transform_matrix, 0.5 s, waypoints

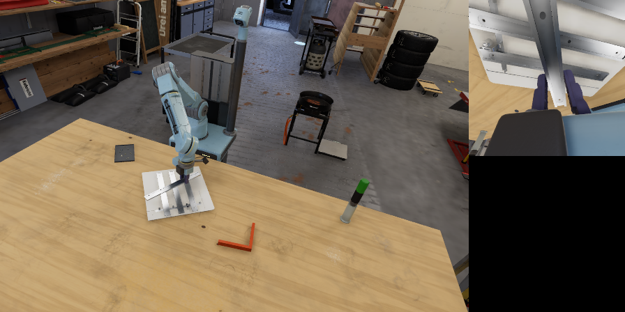R 541 181 839, 0 0 -100, -46 -89 0, 24. Base. Camera 1410 596 1691, -79 -19 -58, -32 94 12
matrix: 0.890 -0.455 0.001 0.541 -0.455 -0.890 0.003 0.181 0.000 -0.003 -1.000 0.839; gripper: 0.024
base: 0.000 0.000 0.000

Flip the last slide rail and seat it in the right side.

matrix: 0.415 -0.910 -0.001 0.586 -0.910 -0.415 0.000 0.144 -0.001 0.001 -1.000 0.838; gripper: 0.000
